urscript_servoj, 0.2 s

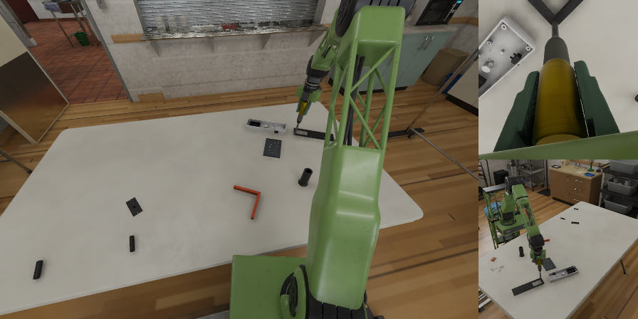R joints 9 43 89 5 56 26, 902 -121 169, -11 10 -99, -62 -79 -1, 35. Torso joints 587. Base. Head 2 48. Camera 19 197 747, 67 2 -74, 3 -100 0
servoj([0.1633, 0.7522, 1.5456, 0.0842, 0.9748, 0.4453])
rq_move(170)
set_torso([0.587])
set_base([0.000, 0.000, 0.0000])
set_head([0.0336, 0.8361])

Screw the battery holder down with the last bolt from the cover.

servoj([0.1636, 0.7517, 1.5495, 0.0847, 0.9712, 0.4439])
rq_move(252)
set_base([0.000, 0.000, -0.0004])
